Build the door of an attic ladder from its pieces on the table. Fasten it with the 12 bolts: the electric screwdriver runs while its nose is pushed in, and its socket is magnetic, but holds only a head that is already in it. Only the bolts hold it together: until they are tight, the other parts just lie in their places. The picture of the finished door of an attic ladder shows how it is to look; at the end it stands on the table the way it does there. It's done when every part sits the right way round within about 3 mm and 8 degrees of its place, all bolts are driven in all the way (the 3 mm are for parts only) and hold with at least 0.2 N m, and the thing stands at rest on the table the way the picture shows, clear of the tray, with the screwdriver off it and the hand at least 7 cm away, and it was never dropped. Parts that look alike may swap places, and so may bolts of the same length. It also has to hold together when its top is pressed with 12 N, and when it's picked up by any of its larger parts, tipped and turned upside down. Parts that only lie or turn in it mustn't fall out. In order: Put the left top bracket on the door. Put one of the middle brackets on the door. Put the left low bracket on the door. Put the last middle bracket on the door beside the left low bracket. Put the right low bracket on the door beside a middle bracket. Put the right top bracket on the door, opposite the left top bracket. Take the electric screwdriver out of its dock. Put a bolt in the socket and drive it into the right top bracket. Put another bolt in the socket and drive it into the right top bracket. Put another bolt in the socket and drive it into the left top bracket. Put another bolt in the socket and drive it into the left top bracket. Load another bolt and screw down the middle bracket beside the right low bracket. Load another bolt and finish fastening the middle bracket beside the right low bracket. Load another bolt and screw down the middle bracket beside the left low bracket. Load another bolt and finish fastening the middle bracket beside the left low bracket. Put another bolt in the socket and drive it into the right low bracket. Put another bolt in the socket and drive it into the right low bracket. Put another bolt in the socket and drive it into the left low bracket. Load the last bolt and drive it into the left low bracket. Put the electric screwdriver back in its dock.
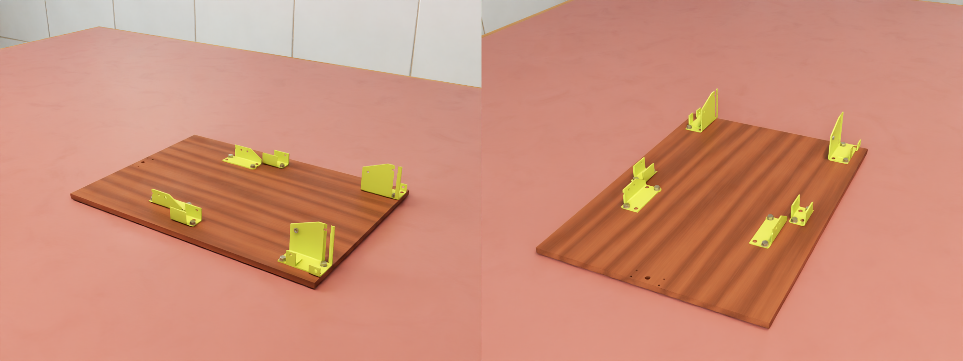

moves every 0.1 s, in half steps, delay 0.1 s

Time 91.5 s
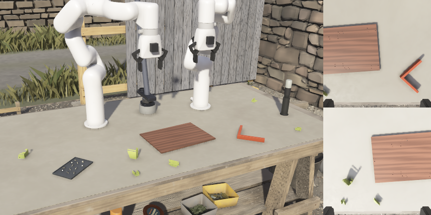C521 R493599635500600501591500542089e398550683 L557597666500600500591500541089e584551767

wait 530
R500500500500502500500
R499504497500508500500
R497508494499520497460
R492516489498536495460
R490520485498552492460
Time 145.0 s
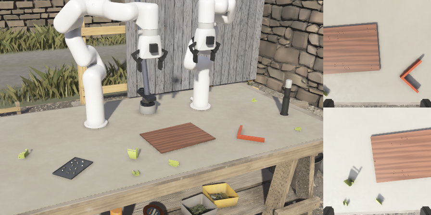C521 R492601635501600500595499532089e397551684 L557597666500600500591500541089e584551767

R487526482500564491500
R486528481501570489460
R487530479501572487460
R487530479501574487460
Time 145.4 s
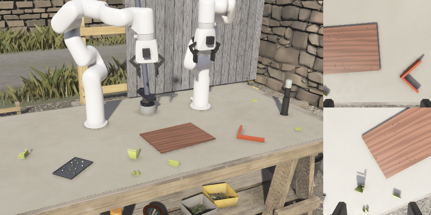C521 R489606631507600498599492486058e393552688 L557597666500600500591500541089e584551767

R486530481505572487460
R486530481506574485465
R485532478508574486500
R486530481508572486500
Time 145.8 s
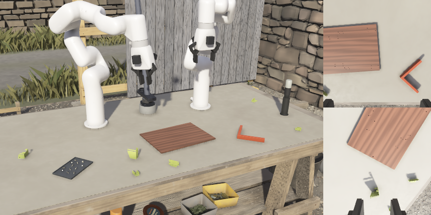C521 R486612626515599496577485438022e391553693 L557597666500600500591500541089e584551767

R486530481509572484500
R486532481509572484500
R486532481511572483500
R486532481513570484500
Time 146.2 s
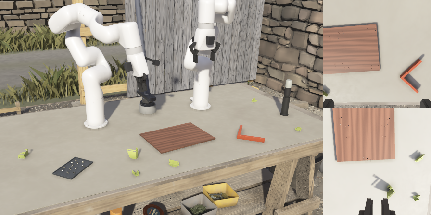C521 R483619622522597493533485407010e390554699 L557597666500600500591500541089e584551767

R484530480516570484500
R483530481516570484500
R483530481517572482500
R483530481517572482500
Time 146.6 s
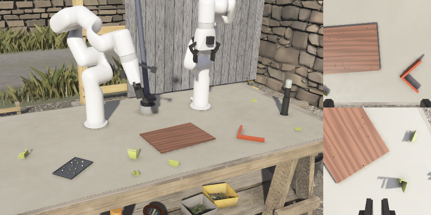C521 R480625618529595491481496402010e392555703 L557597666500600500591500541089e584551767

R483530481520570481500
R483530481521570482500
R485532482521566482500
R485530482522566480500
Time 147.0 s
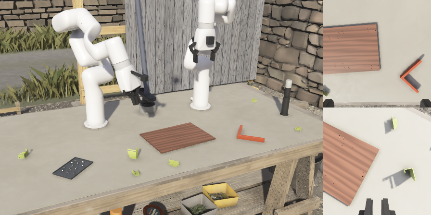C521 R476632614536593488436515424010e395554706 L557597666500600500591500541089e584551767

R482532483525568480500
R483528481525566480500
R482532483528566479500
R483530481528566479500
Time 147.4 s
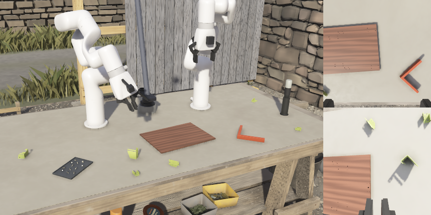C521 R473638611543589486413536467010e397554706 L557597666500600500591500541089e584551767

R483532481529566480500
R485530482530566478500
R482532483530564478500
R482530483533564477500
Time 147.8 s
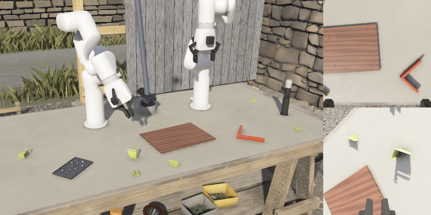C521 R469645607549586483416551519010e400552704 L557597666500600500591500541089e584551767

R482528483533562477500
R482530483536562476500
R481532485537560475500e505492466
R482528483536558476500
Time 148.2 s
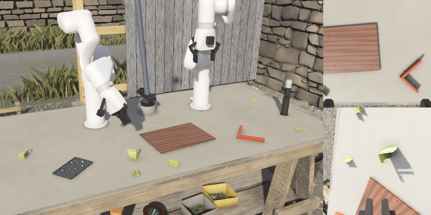C521 R466651603555581481445552565010e403550698 L557597666500600500591500541089e584551767

R481530485539558476500
R484530484539558476500
R481530485539556476500
R482530483541554475500
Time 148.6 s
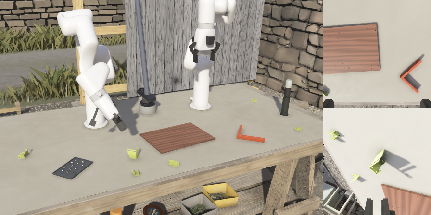C521 R462657600560577479486536592010e406549691 L557597666500600500591500541089e584551767

R483532481541552475500
R489532483538548477500
R497532485529536481500
R506530485520526488500
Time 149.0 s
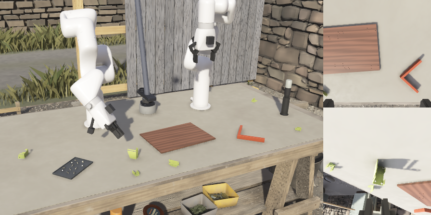C521 R459664596565572477526508596010e412548682 L557597666500600500591500541089e584551767

R512526491510514494500
R513518493
R508510498
R504502497500500500500
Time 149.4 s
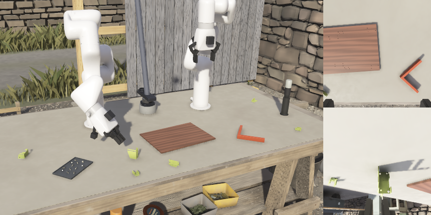C521 R461669594566571476534500594010e417548676 L557597666500600500591500541089e584551767

hold
hold
hold
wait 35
R503502499
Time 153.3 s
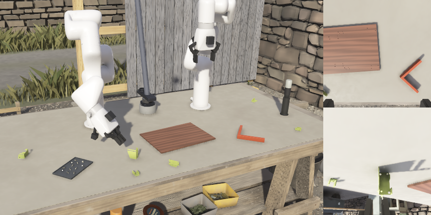C521 R461669594566571476534500594010e417548676 L557597666500600500591500541089e584551767

R509508500
R517514498
R525522496
R526524494
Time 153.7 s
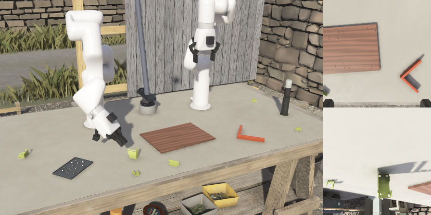C521 R464671594566571476534500594010e421549673 L557597666500600500591500541089e584551767

R526526494
R518520492
R515516497
R509510496
